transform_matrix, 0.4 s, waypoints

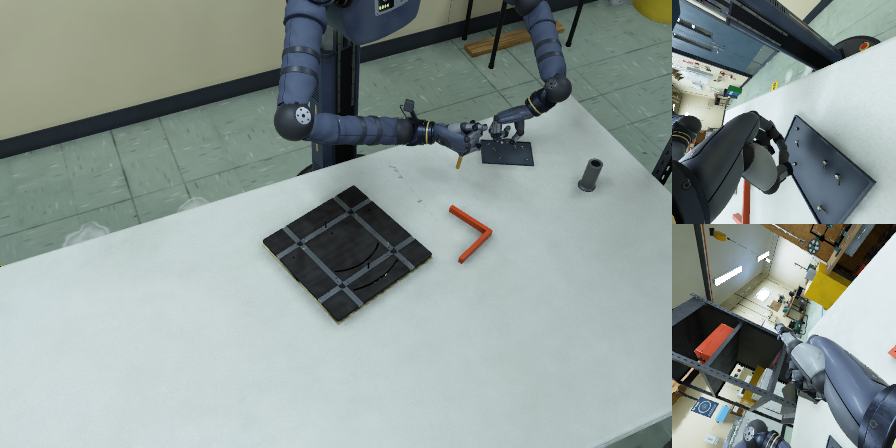R 514 -22 258, 28 93 23, 96 -28 -5, 0, tips 65 95 80, 22 33 64, 5 30 59, -12 26 53, -28 40 72. L 460 151 35, 20 -37 -91, 88 47 1, 0, tips 18 -40 106, 19 -53 108, 6 -44 68, -10 -41 61, -21 -40 54. Base. Camera 1246 -1119 1369, -49 41 -77, 64 77 0
right matrix: -0.022 0.960 0.280 0.514 -0.236 -0.278 0.931 -0.022 0.971 -0.045 0.233 0.258; gripper: 0.000; thumb: 0.065 0.095 0.080; index: 0.022 0.033 0.064; middle: 0.005 0.030 0.059; ring: -0.012 0.026 0.053; little: -0.028 0.040 0.072
left matrix: -0.429 0.880 0.204 0.460 0.800 0.475 -0.367 0.151 -0.420 0.005 -0.907 0.035; gripper: 0.000; thumb: 0.018 -0.040 0.106; index: 0.019 -0.053 0.108; middle: 0.006 -0.044 0.068; ring: -0.010 -0.041 0.061; little: -0.021 -0.040 0.054
base: 0.000 0.000 0.000

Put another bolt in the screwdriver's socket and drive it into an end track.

right matrix: 0.159 0.936 0.313 0.553 -0.377 -0.235 0.896 0.056 0.912 -0.261 0.316 0.241; thumb: 0.064 0.096 0.080; index: 0.021 0.034 0.062; middle: 0.005 0.032 0.059; ring: -0.011 0.028 0.051; little: -0.028 0.040 0.069
left matrix: -0.489 0.780 0.390 0.464 0.613 0.626 -0.483 0.159 -0.621 0.003 -0.784 0.032; thumb: 0.018 -0.042 0.105; index: 0.020 -0.050 0.106; ring: -0.010 -0.041 0.060
